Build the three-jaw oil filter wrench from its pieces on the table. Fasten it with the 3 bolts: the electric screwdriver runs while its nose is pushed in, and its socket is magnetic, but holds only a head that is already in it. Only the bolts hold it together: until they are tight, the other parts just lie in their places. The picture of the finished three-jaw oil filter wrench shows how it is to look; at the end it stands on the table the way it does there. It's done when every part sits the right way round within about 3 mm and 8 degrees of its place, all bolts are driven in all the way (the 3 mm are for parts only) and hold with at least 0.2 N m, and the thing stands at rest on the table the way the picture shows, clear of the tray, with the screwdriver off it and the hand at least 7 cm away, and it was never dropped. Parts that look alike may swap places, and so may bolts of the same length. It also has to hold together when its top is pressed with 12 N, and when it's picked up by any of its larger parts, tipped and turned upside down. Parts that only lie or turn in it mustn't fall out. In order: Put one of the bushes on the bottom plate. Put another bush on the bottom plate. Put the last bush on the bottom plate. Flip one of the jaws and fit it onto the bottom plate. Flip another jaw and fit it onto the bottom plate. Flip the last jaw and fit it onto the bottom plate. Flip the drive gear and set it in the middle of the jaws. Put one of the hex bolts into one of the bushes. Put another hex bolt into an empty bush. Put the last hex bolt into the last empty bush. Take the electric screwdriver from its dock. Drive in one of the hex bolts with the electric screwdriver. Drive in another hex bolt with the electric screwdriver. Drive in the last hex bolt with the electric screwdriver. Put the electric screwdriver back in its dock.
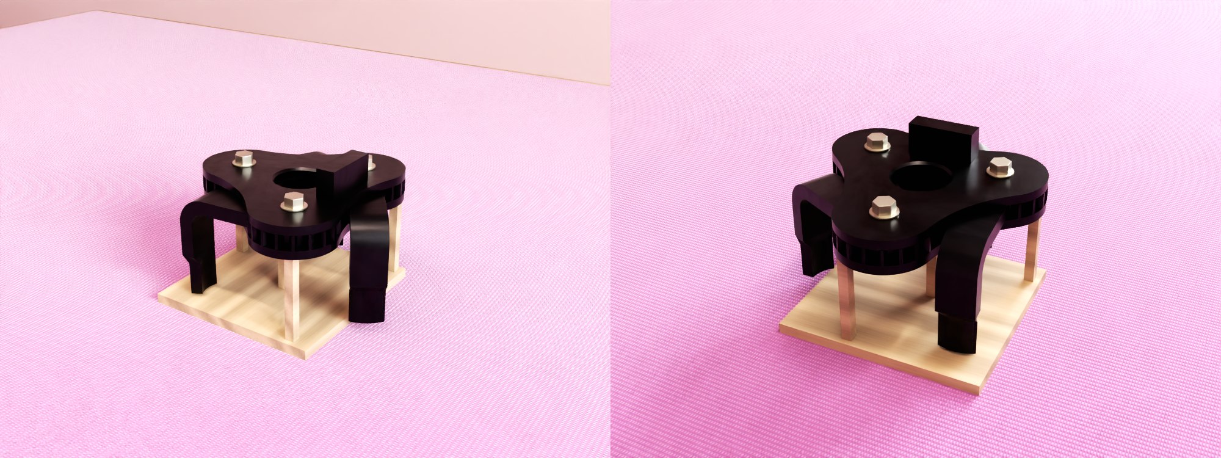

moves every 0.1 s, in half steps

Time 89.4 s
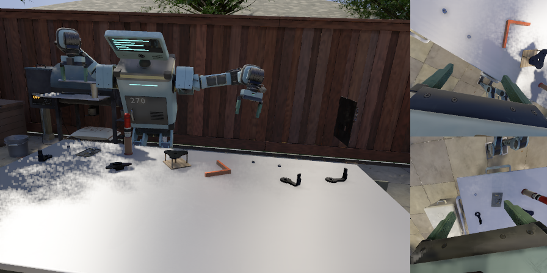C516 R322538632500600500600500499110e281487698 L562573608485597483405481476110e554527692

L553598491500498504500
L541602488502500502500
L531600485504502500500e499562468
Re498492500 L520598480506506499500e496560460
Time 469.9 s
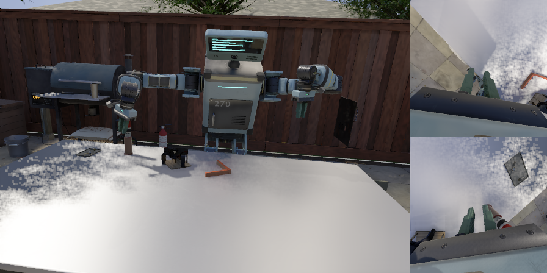C516 R399593576477597508423477560019e401534647 L622565582500600500414500450021e679527632

R402532527479522510500
R404540529479522510505
R406542529479522508500
R408544529479522508504
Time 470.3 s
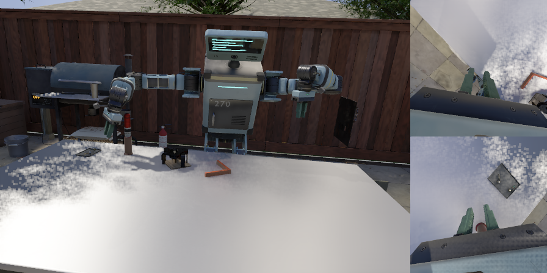C516 R378601582471596497436483575024e398537660 L622565582500600500414500450021e679527632

R410546529477522508500
R412546526474522506500
R422544521474520506500
R433544516476518506500
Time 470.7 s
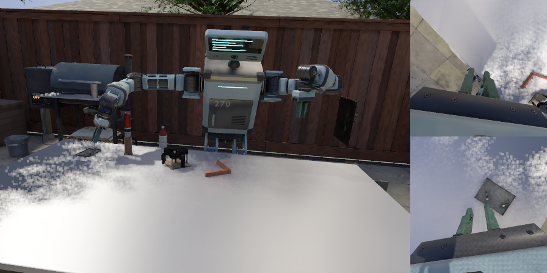C516 R360611587465592485450495586026e397539667 L622565582500600500414500450021e679527632

R449544513486512503500
R463544512494504501505
R480536506
R492524505500500500497
